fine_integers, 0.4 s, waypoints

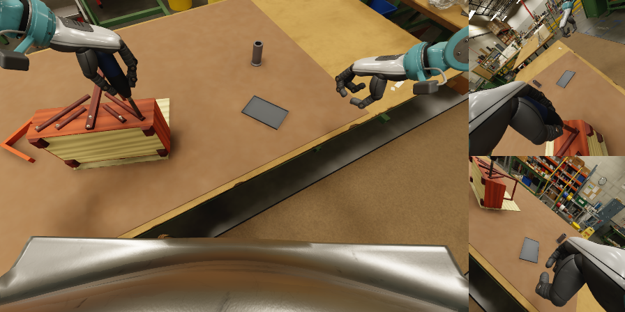R 488 -270 969, -8 11 -99, 82 58 0, 5, tips 18 33 106, 18 62 108, 6 43 74. L 463 244 1041, -1 -2 -100, -67 74 -1, 24, tips 18 -19 124, 24 -58 125, 6 -58 125. Base. Camera 128 1 1353, 46 1 -89, 2 -100 0
48804,-26967,96883,-13892,-26798,-932,456,1772,3283,10598,1793,6154,10763,598,4324,7386,46258,24400,104087,11302,-29155,280,2398,1832,-1916,12410,2437,-5821,12490,645,-5806,12508,0,0,0

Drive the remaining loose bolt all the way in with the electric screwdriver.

48855,-26931,96843,-13888,-26790,-926,483,1768,3351,10605,1790,6119,10746,581,4372,7372,46266,24397,104653,11229,-29139,343,944,1514,-4014,11911,2219,-4925,12189,602,-4912,12110,-1,-21,1
